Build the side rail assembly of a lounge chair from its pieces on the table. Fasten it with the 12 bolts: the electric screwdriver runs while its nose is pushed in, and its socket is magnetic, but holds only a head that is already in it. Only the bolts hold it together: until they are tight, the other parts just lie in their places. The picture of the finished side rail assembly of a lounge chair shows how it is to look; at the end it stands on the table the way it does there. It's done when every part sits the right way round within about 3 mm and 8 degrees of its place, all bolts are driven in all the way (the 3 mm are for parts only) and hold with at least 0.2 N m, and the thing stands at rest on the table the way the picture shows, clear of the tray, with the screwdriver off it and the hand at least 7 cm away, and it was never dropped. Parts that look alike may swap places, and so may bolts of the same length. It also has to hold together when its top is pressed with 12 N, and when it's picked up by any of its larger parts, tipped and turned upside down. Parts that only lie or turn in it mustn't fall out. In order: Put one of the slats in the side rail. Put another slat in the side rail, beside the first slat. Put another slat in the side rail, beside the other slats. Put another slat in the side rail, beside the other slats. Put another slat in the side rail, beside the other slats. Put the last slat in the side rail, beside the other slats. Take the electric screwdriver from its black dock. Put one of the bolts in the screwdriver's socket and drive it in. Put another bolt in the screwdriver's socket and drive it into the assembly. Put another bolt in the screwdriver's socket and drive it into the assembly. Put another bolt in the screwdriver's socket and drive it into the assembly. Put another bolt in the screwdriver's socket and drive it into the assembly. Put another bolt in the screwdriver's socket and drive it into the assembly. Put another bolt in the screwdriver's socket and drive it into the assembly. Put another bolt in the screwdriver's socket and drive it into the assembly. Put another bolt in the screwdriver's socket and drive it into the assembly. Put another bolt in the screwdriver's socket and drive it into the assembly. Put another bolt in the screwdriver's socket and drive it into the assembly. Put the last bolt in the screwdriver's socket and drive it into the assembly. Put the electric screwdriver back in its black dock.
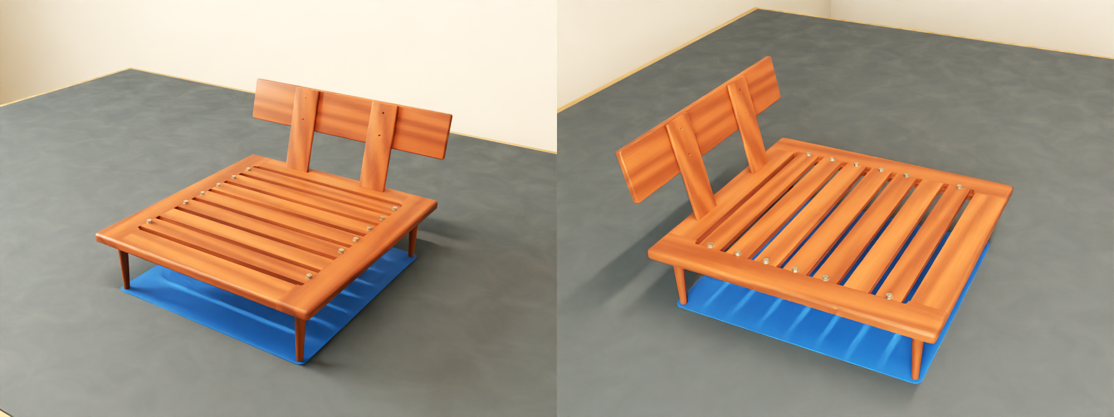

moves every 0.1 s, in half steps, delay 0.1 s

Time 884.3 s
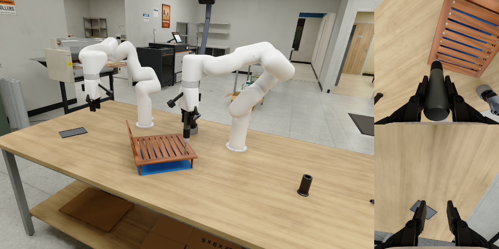C523 R375611546500600500483500401040e391543651 L502602492499600499442500582032e605534526

hold
hold
hold
L502508502
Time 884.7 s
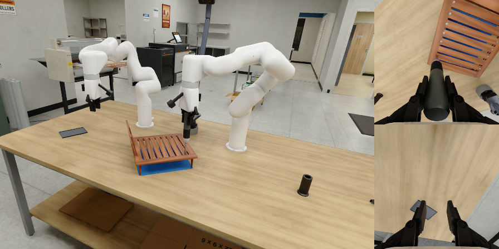C523 R375611546500600500483500401040e391543651 L502602492498600499442500582032e605534526

hold
hold
hold
hold
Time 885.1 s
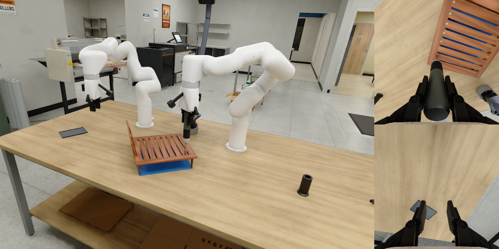C523 R375611546500600500483500401040e391543651 L502602492498600499442500582032e605534526

hold
hold
L502508500
hold
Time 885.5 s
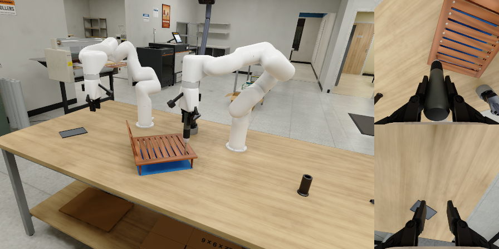C523 R375611546500600500483500401040e391543651 L502602492498600499442500582032e605534526

hold
L502508500
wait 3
L502508502
hold
hold
